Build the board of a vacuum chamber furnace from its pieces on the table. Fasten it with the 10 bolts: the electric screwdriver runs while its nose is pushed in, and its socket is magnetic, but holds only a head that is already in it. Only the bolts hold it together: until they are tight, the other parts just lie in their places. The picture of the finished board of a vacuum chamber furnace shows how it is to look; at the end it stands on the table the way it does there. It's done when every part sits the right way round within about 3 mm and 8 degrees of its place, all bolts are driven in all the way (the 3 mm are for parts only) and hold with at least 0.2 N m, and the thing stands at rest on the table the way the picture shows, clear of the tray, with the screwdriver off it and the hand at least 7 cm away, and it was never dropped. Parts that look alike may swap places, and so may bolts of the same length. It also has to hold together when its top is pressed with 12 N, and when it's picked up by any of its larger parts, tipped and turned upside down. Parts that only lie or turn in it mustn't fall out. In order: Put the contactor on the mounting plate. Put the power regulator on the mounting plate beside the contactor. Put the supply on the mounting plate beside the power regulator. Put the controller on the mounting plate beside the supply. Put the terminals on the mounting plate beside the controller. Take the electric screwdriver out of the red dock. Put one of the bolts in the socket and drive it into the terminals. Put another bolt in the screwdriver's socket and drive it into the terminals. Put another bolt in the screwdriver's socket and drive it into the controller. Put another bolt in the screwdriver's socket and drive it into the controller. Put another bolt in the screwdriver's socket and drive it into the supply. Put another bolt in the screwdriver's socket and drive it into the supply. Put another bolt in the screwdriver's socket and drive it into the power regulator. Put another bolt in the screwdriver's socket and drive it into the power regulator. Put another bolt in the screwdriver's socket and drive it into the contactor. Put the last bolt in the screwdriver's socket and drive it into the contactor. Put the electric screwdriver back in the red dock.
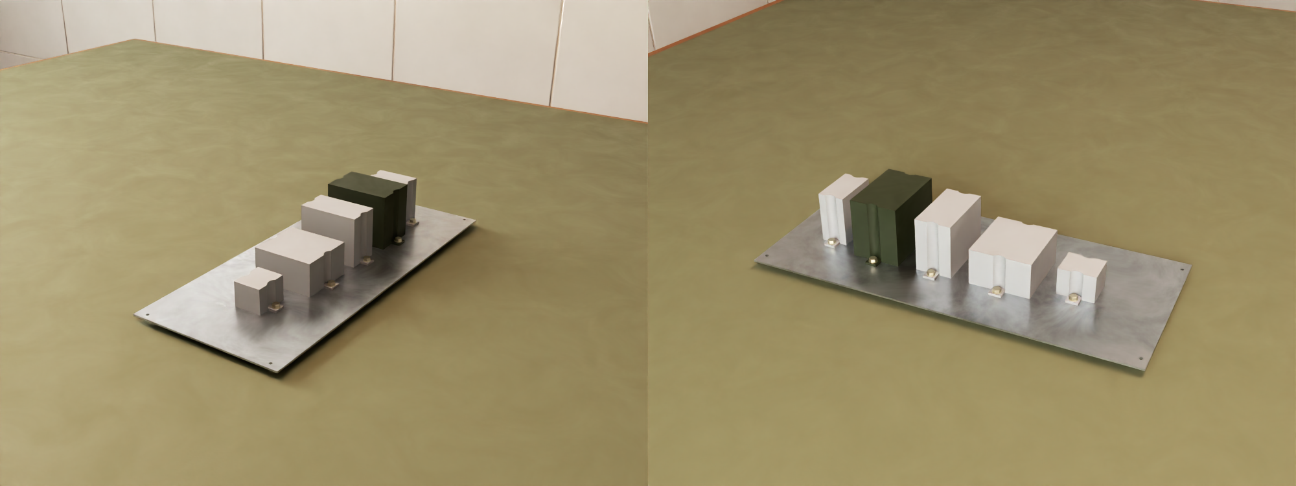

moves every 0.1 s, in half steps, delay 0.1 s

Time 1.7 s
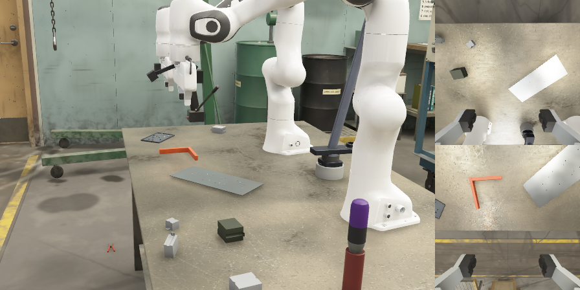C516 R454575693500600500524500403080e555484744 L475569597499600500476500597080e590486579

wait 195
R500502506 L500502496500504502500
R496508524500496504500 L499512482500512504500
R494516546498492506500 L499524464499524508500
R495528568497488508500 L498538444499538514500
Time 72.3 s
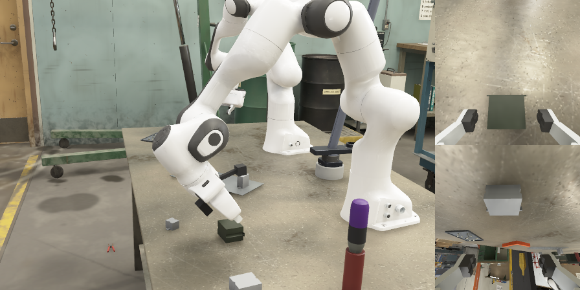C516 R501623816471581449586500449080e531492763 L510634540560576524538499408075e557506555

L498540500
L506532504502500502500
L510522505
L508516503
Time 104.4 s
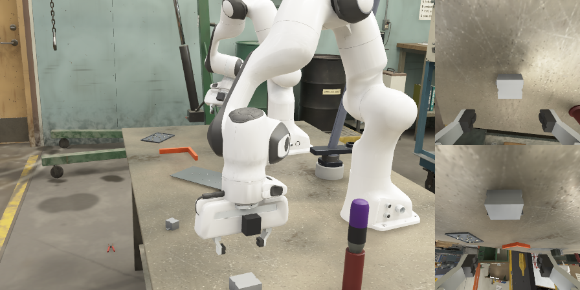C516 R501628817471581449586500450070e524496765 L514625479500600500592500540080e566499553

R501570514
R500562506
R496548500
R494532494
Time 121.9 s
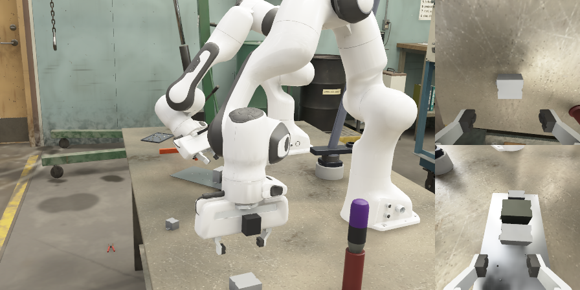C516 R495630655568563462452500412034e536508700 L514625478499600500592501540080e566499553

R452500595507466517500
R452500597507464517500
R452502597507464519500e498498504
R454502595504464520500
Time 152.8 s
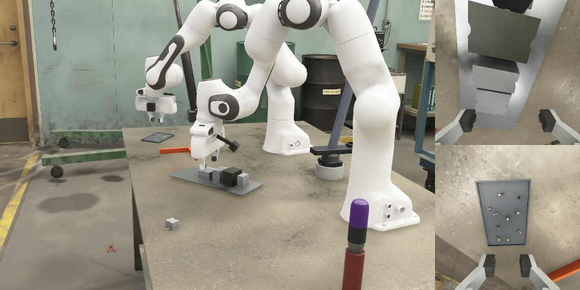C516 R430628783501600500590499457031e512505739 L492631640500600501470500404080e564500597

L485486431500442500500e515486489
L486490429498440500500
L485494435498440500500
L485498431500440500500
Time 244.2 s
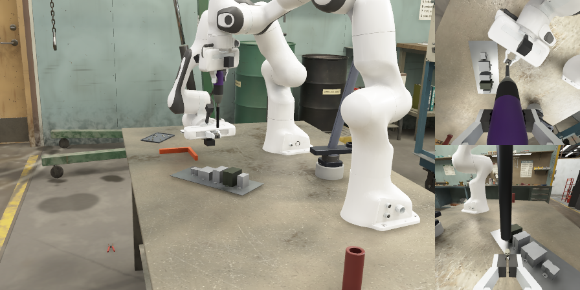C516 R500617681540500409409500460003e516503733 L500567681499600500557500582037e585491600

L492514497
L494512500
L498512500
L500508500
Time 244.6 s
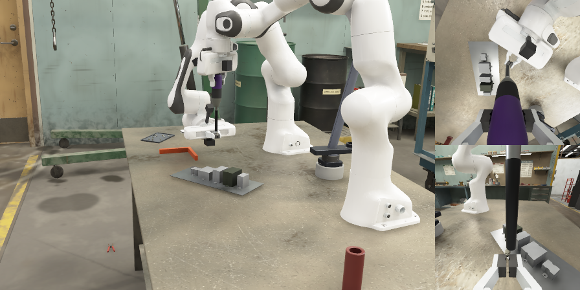C516 R500617681540500409409500460003e516503733 L499570681500600500557500582037e584491601

L500508498
L500508498
hold
L502504498
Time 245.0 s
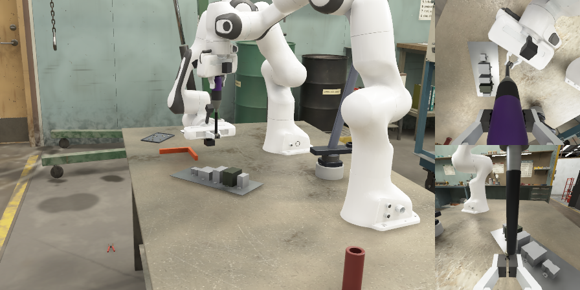C516 R500617681540500409409500460003e515503733 L499571681500600500557500582037e584492601

hold
L502502498
L502502498
L502498498
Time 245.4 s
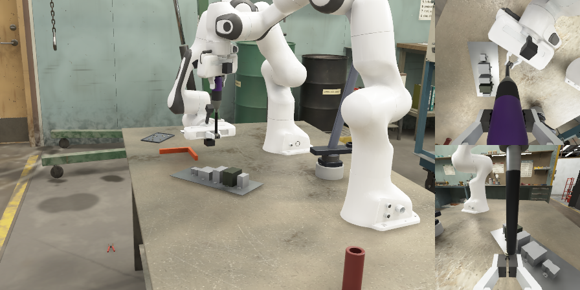C516 R500617681540500409409500460003e515503733 L499571681499600500557500582037e584491600

L502494498498500498500
L502488500
R500500500 L504482504
L504480506
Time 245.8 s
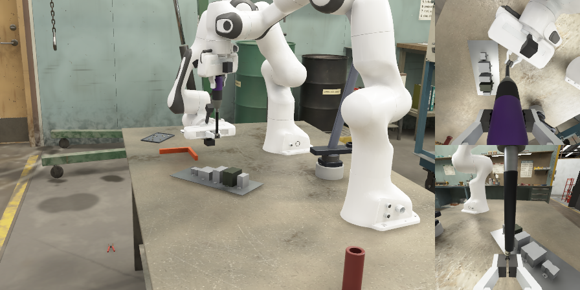C516 R500616681540500409409500460003e516503733 L500569681500600500557500582037e584491600

R500500500 L502482506
L500488504
hold
R500502500
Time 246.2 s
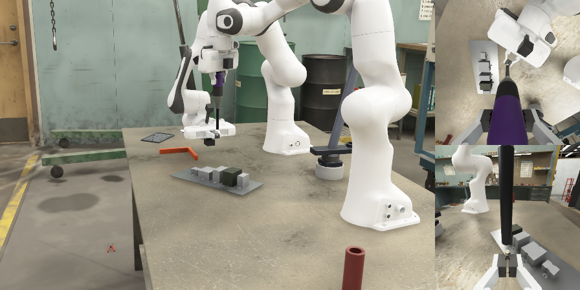C516 R500616681540500409409500460003e516503733 L500567681500600500557500582037e584491600

hold
hold
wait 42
L500500498
L498504496
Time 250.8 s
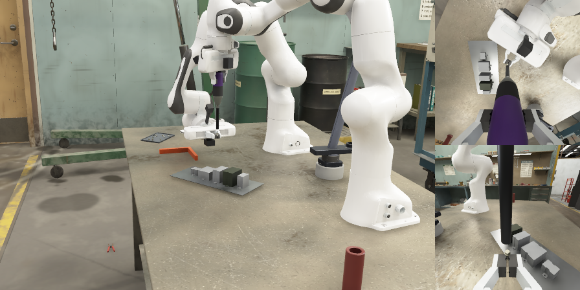C516 R500617681540500409409500460003e515503733 L500567681500600500557500582037e585491600

L494508496
L494512496
L496514496
R500498500 L498512498
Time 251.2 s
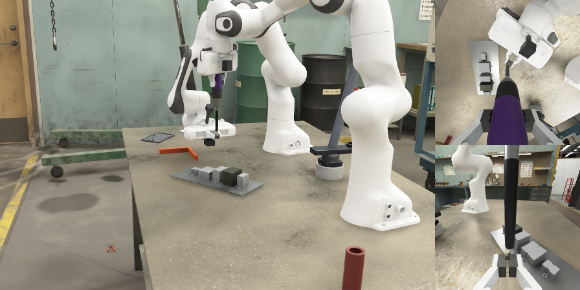C516 R500617681540500409409500460003e515503733 L499571680500600500557500582037e584491601

R500500500 L500508500
R500500500 L500506500
hold
L502504498
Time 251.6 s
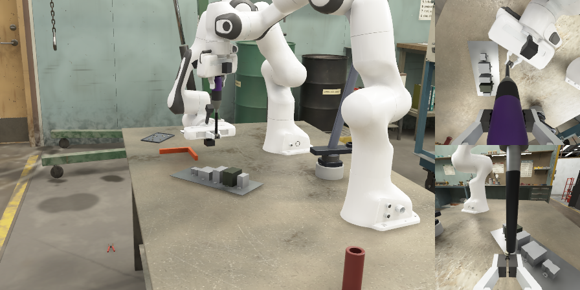C516 R500617681540500409409500460003e515504733 L499571680500600500557500582037e584492601

L502504496
hold
L500502496498500498500
L500498498
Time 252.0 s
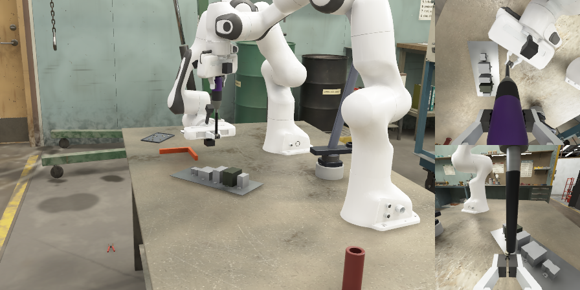C516 R500617681540500409409500460003e515503733 L499571680500600500557500582037e584491600

L502494500
L502486504
L504480506
L502480504
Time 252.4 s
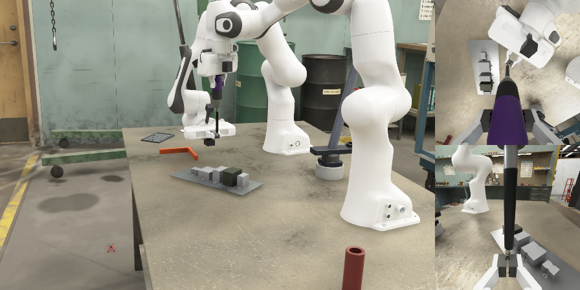C516 R499616681540500409409500460003e516503733 L500569681501600499557500582037e584491600

R500500500 L502484504
L500490502
hold
hold
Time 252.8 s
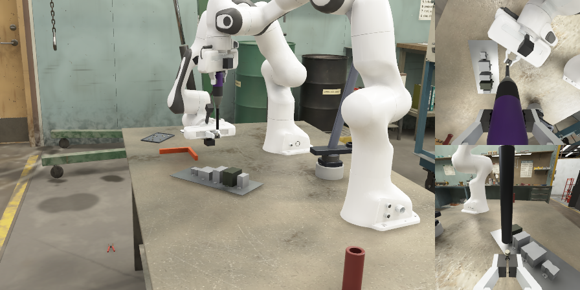C516 R499616681540500409409500460003e516503733 L500567681501600499557500582037e584491600

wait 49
L500500500
L498506502
L498512502
L498512502
L498510502
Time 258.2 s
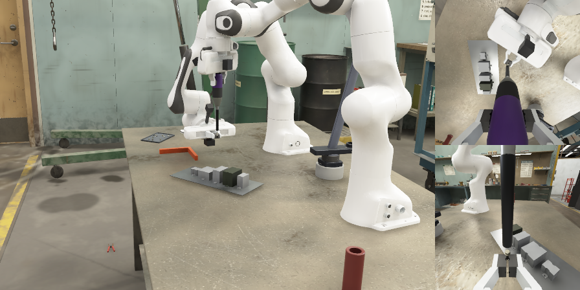C516 R499616681540500409409500460003e516503733 L499570681501600499557500582037e584492601

L500510500
L500508498
L500508498
L500510500
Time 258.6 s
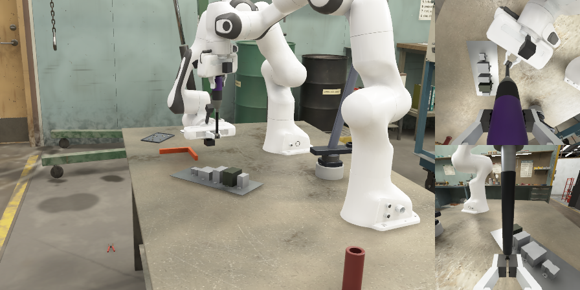C516 R499617681540500409409500460003e515503733 L499571681501600500557500582037e583492601

L500510500498500500500
L500510500
hold
R500498500
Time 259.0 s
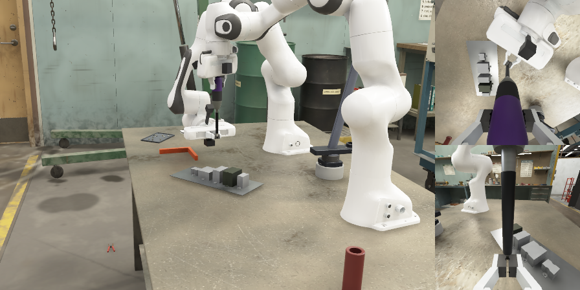C516 R499617681540500409409500460003e515503733 L499572681501600499557500582037e583492602

R500496500
L500504498
L500498498
L500498500
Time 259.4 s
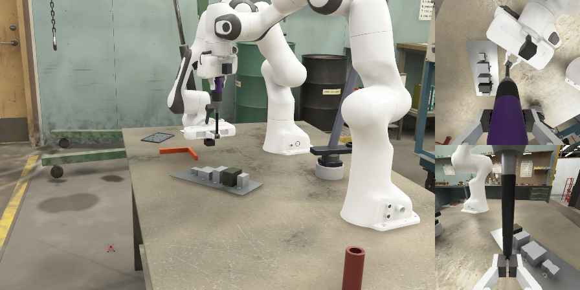C516 R499617681540500408408500460003e515503733 L499572681501600499557500582037e583492601

L500500500
hold
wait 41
R500500500500500500506
hold
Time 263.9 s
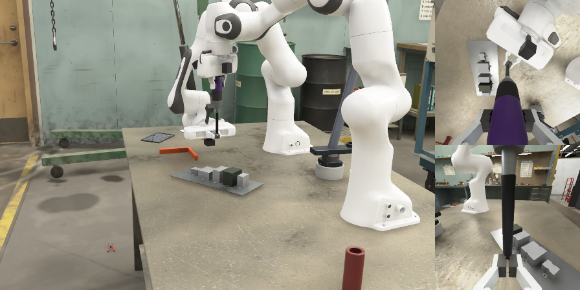C516 R499617681540500409409500460003e515503733 L499572681501600499557500582037e583492601

hold
hold
R500498504 L500496500
R495498512 L500486500
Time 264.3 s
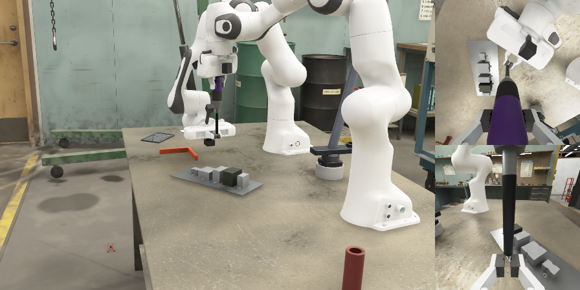C516 R500617681540500409409500460007e516503733 L499572681501600499557500582037e583492601

R492498521 L500476500
R490500525 L500468500
R490500521 L500470500
R495500512
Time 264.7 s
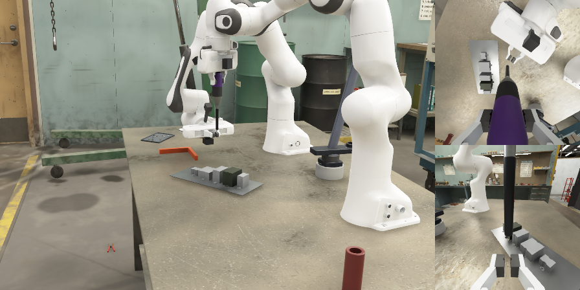C516 R498616686540500409409500460007e515503735 L499566681501600499557501582037e584491601

L500494500
hold
hold
hold
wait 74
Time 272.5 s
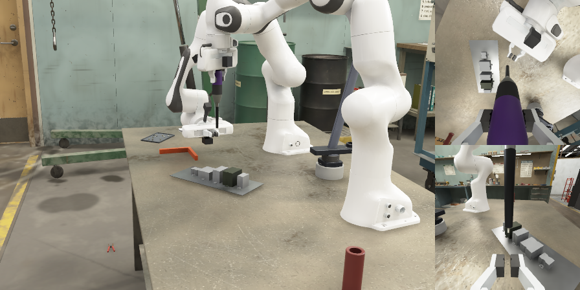C516 R497616686540500409409500460007e515504735 L499566681501600499557500582037e584491600

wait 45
L498498500
R496504504 L493508489
R490510505504504500493 L484522477
R481518492510512503500e505500488 L471538460
R474524472516518505500 L462548449502500500500
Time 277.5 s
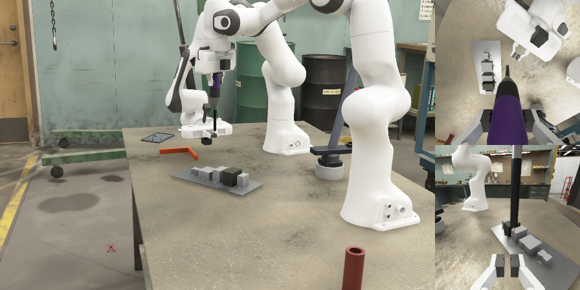C516 R495619686537503407407500463007e514504734 L496571676501600499557500582037e583492600

R468532447524526506500 L457556440502500502500
R461538431532532507500 L457562436
R458540420536536507500 L457562434
R460540421536536505500 L455560436502498502500
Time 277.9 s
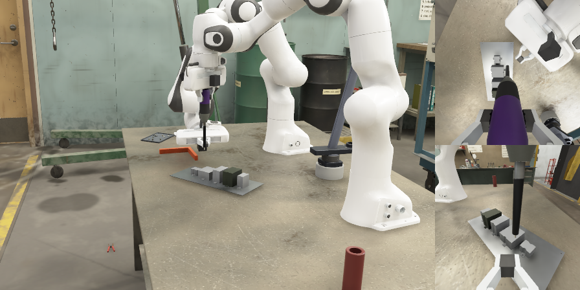C516 R486628670513527405401502487000e520502728 L485586661500600500557500582037e579493599

R467536431530532502500 L462558445
R474532446526526500500 L471556456
R483528467518518499500 L482542473
R491520481510510501500 L491528485
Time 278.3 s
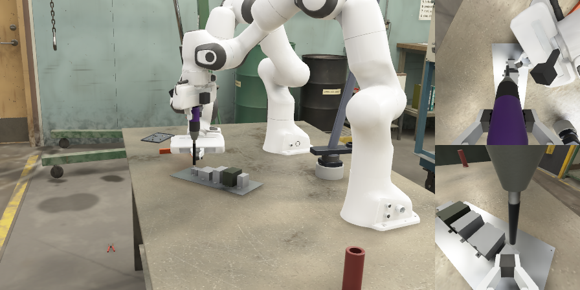C516 R481634661499541409400503503000e523503720 L479596654499600501557500582037e574495599

R496512494 L496512496
hold
hold
hold
R500500500
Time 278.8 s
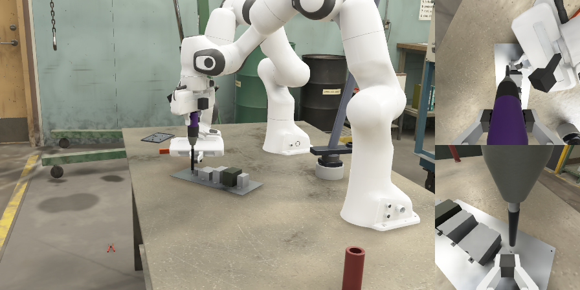C516 R480635660497542409400503505000e523503719 L479598653499600501557500582037e573496600

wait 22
L502500500
L504502504
L503502508
L503504510
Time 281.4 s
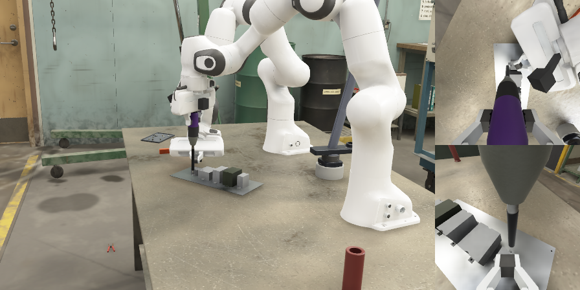C516 R480635660497542409400503505000e523503719 L479599654499600501557500582037e573496600

L502506506
L500506504
L498506500
L498506500
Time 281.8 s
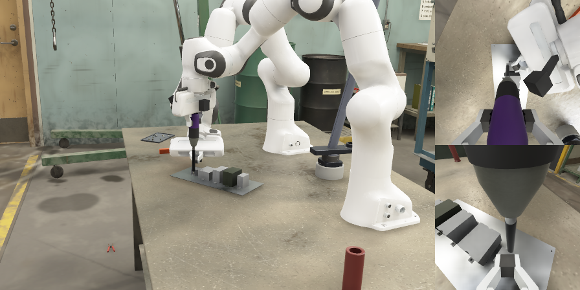C516 R480635660497542410400503505000e523503719 L479600655499600501557500582037e572497601

L500506498
L500504500
L500504498
L502506498
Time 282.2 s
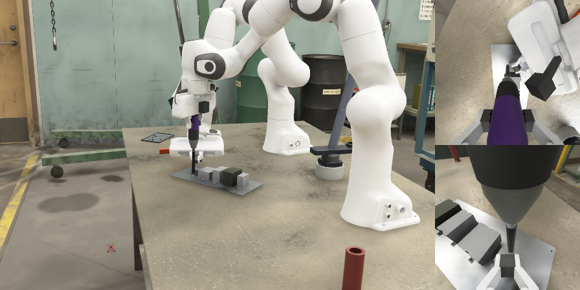C516 R480635660497542410400503505000e523503719 L479602655499600501557500582037e572497601

L502506500
L502506500
L502506500498500498500
hold
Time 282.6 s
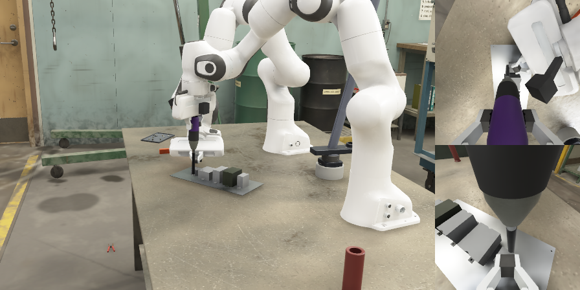C516 R480635660497542409400503505000e523503719 L479602655499600501557500582037e571497601

L502506498
hold
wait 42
R500504500 L502508498
R500510500 L502510498
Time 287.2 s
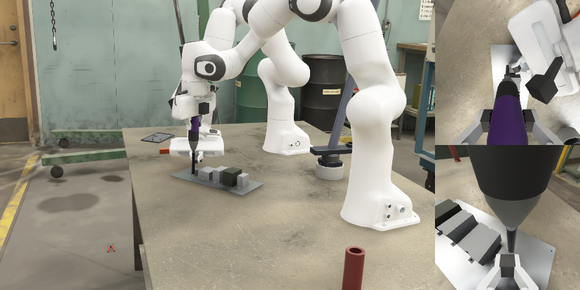C516 R480635660497542410400503505000e522503719 L479603655499600501557500582037e571497601

R500512502 L502512498
R500510502 L502512498
R500508500
R500506500
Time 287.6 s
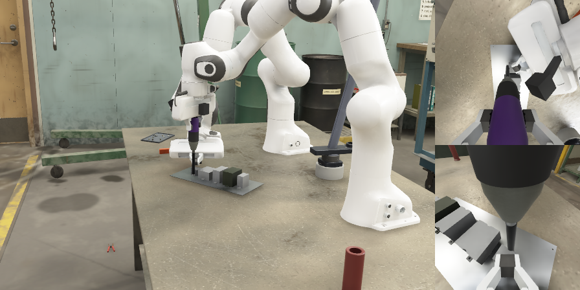C516 R480637660497542410400503505000e521505718 L479603655499600501557500582037e571497601

R500504500
R500504500
R500504500 L504510498
R500504500
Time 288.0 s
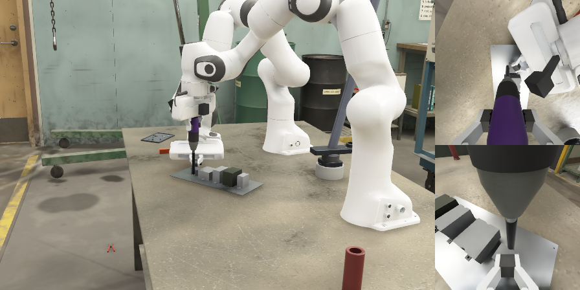C516 R480638660497542409400503505000e520505718 L479603655499600501557500582037e571497601

R500506500
R502508500 L502510498
L502512498
hold
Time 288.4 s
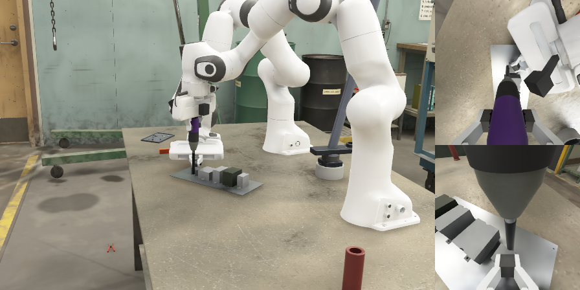C516 R480638660497542409400502505000e520506718 L479603655499600501557500582037e571498601

hold
hold
L502510498
hold
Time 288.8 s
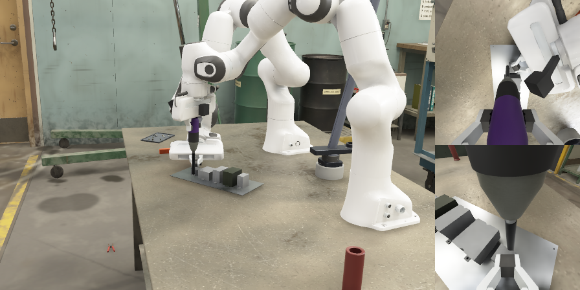C516 R480638660497542409400502505000e520506718 L479604655499600501557500582037e571498601

hold
hold
L504510498
hold
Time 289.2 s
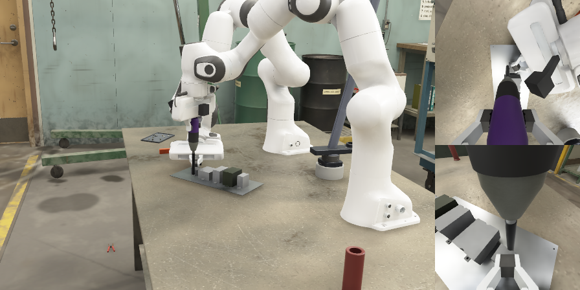C516 R480638660497542409400502505000e520506718 L479604655499600501557500582037e571498601

hold
L502512500
hold
hold
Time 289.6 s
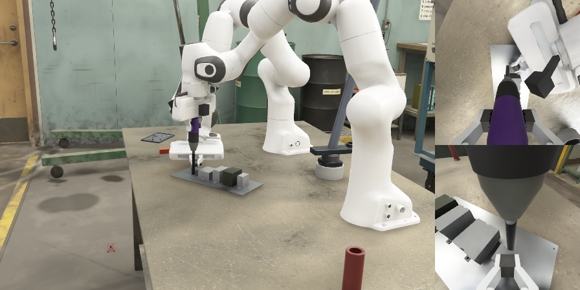C516 R480638660497542409400502505000e520506718 L479604655499600500557500582037e571498602

hold
hold
hold
hold
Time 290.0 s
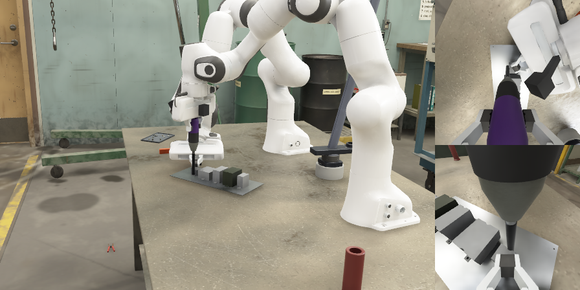C516 R480638660497542409400502505000e520506718 L479604655499600501557500582037e571498602

hold
hold
hold
hold
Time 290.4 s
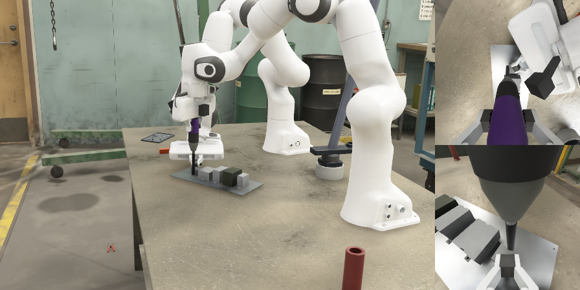C516 R480638660497542409400502505000e520506718 L479604655499600501556500583037e571498602

hold
hold
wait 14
L502504498
L502498498
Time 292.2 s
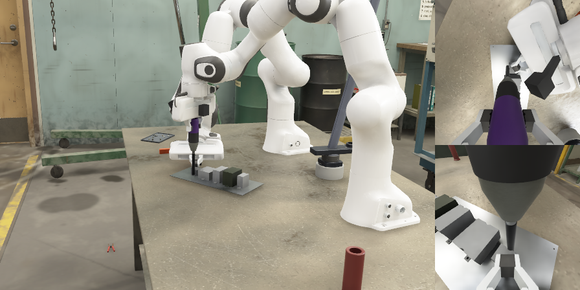C516 R480638660497542409400502505000e520506718 L479604655499600501557500582037e571498602

L502494498
L502490498
L502484500
L500476500
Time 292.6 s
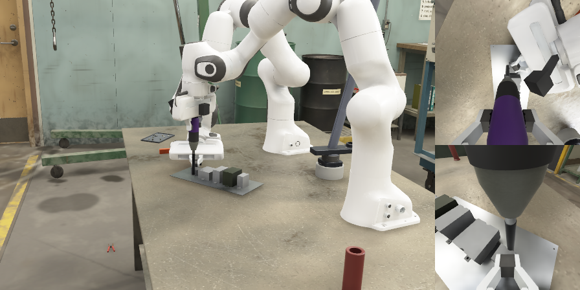C516 R480638660497542409400502505000e520506718 L480601655499600500557500582037e572497601

R502502502 L498474500
R502496502 L498472500
R501488508 L498464498
R499482518502500500500 L496454496
